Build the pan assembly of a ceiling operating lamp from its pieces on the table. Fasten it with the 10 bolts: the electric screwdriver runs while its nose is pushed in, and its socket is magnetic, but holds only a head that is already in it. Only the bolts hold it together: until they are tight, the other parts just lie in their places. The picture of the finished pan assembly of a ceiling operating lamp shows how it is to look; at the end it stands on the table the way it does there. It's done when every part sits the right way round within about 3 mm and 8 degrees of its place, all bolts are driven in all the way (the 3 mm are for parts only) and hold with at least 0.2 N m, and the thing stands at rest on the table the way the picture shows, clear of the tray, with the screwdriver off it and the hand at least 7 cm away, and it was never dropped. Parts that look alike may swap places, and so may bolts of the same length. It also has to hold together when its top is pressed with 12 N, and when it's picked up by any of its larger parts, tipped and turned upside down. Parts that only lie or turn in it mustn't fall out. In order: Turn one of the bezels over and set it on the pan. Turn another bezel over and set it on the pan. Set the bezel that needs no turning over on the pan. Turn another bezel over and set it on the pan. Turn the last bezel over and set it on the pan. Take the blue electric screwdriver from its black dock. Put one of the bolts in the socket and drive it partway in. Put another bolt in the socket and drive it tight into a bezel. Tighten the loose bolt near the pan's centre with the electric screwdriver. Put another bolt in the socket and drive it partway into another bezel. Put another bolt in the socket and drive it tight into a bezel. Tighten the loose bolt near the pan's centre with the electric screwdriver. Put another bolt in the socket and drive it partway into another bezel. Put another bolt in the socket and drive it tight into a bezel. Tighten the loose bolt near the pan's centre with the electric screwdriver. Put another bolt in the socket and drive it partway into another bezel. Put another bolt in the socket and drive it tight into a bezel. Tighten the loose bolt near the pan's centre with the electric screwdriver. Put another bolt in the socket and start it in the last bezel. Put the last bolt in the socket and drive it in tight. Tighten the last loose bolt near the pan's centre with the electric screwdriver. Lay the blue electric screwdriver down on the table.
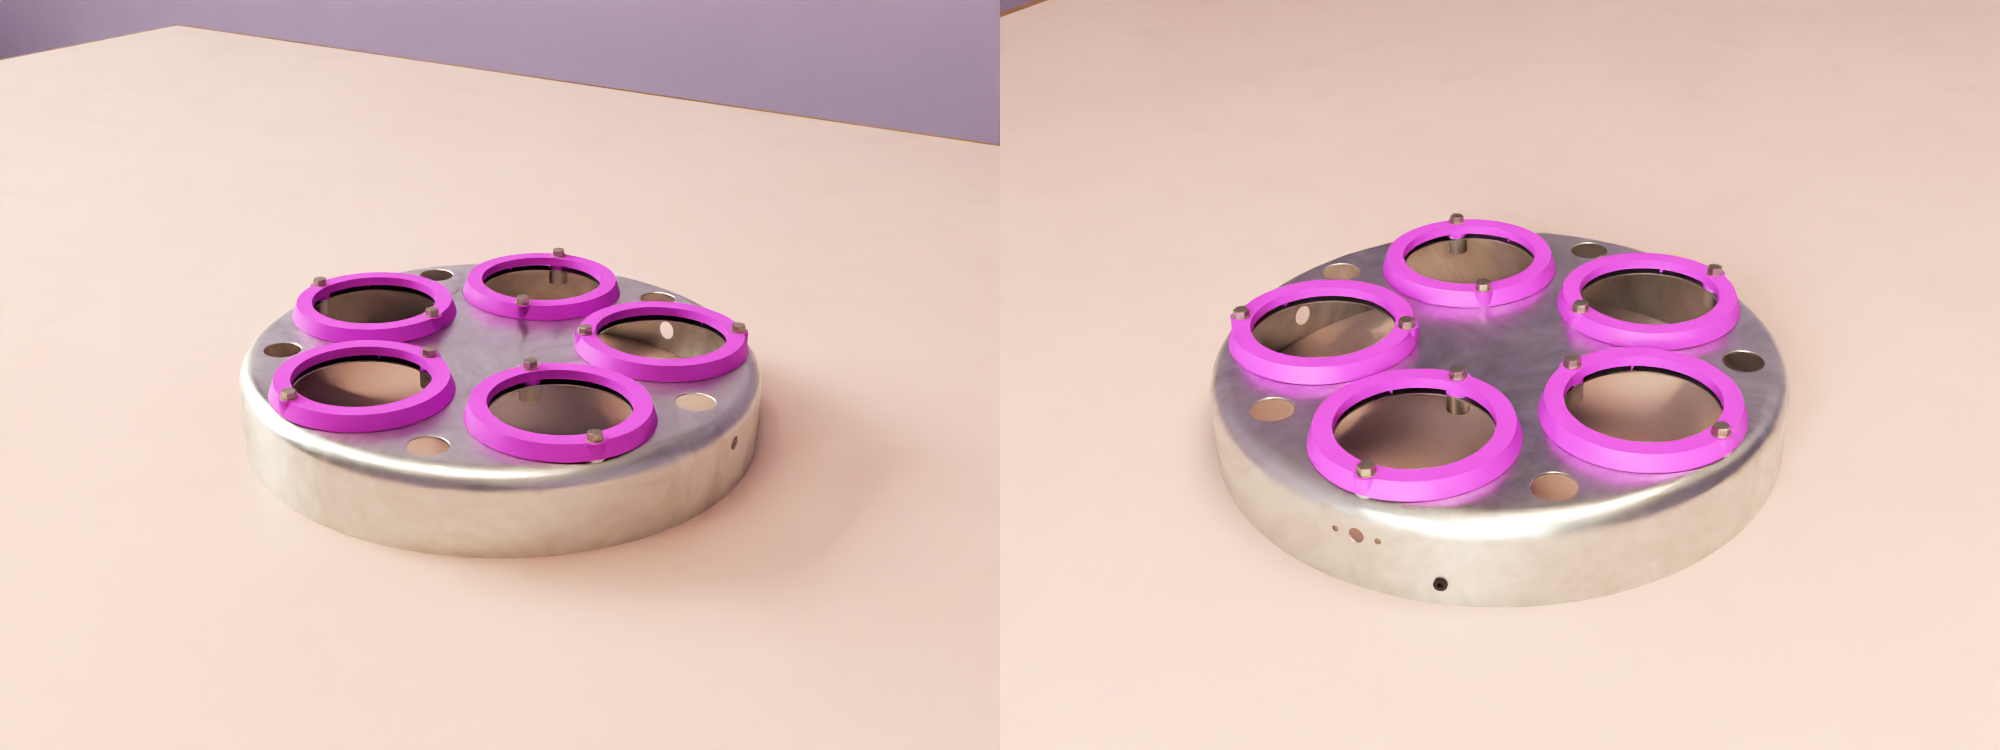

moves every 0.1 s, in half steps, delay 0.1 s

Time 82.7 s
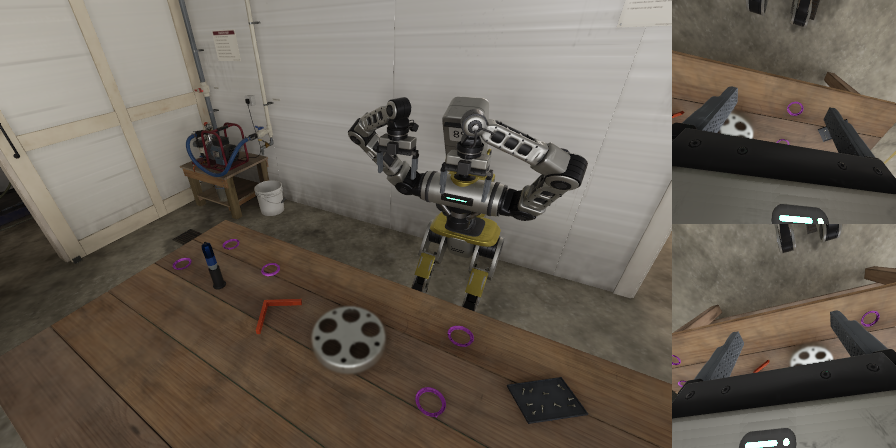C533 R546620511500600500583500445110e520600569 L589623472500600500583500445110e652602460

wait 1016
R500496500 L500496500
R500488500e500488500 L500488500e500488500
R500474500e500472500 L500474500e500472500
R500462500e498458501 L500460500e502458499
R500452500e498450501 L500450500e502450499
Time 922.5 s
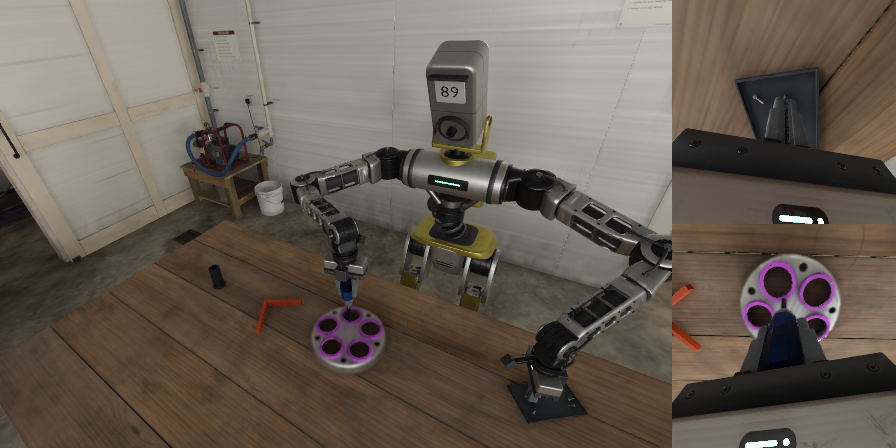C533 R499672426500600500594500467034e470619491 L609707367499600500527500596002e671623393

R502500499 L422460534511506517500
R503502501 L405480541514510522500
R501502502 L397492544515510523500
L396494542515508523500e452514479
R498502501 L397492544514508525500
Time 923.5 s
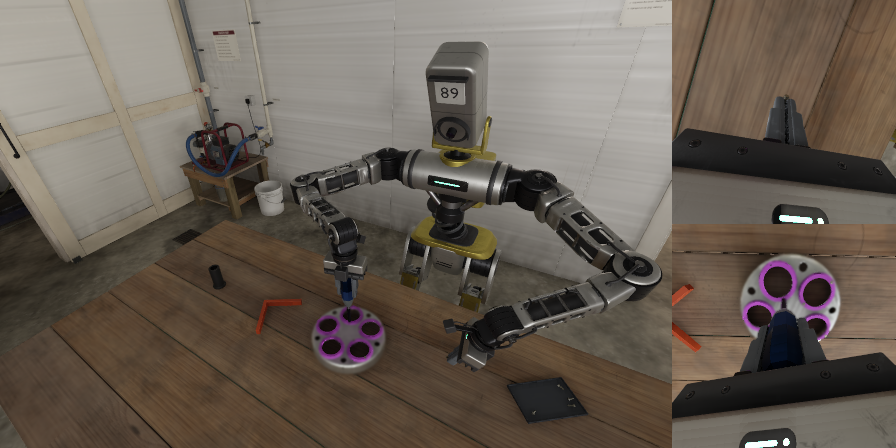C533 R499672426500600500594500467034e470619491 L560697389462589527544492589002e648632386

R500508500 L395492540512508526500
L398492541510508527500
L400490541510506527500
R500506500 L400490541510506527500
L400490544510506527500
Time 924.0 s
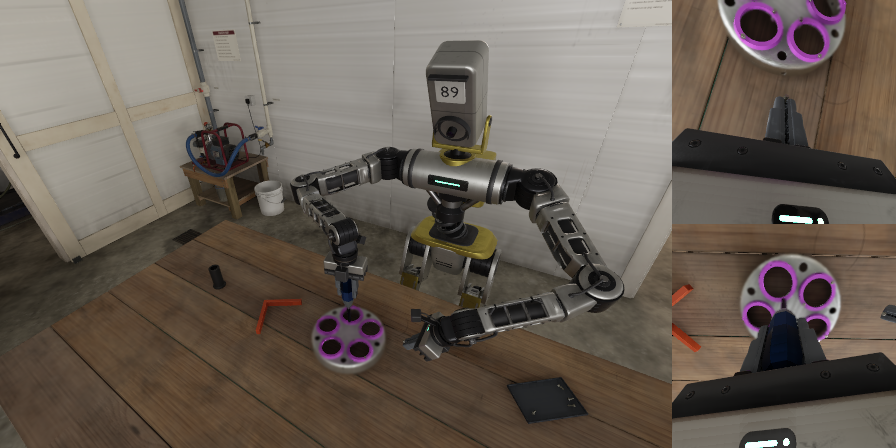C533 R499673426500600500594500467034e470619491 L533694400445574539552494585002e631641387

R498508501 L398488545510506527500e432534521
R499508498 L402488543509506525500
L408490539508504526500
L428506533506502520500
L449524524503502512500
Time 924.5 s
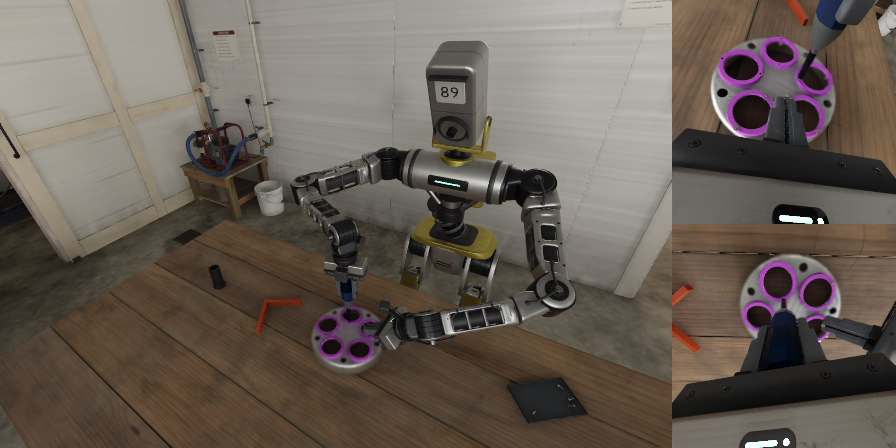C533 R499673426500600500594500467034e470620491 L507692412432556548558499582002e614651395

L466536518
L479540516
R500508500 L489532509
L495524503
L499518498
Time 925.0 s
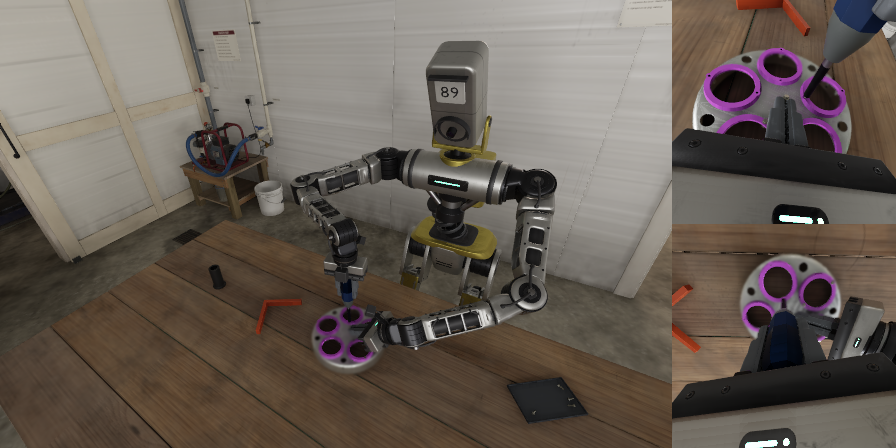C533 R499673426500600500594500467034e470620491 L500700416431553549558501581002e607655400

L499518498
R498504501 L499512498
R497502499
R499502498 L502512499
R499500498
